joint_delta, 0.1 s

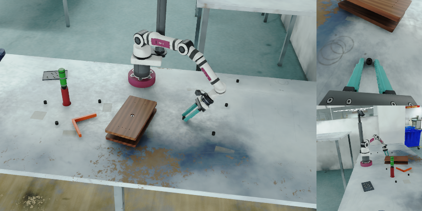R joints -58 75 54 -64 103 -68, 335 286 15, 20 -68 -71, -96 -28 0, 30. Camera 1758 244 1191, -79 -6 -62, -11 99 4

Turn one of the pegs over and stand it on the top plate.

R500501498500501499482
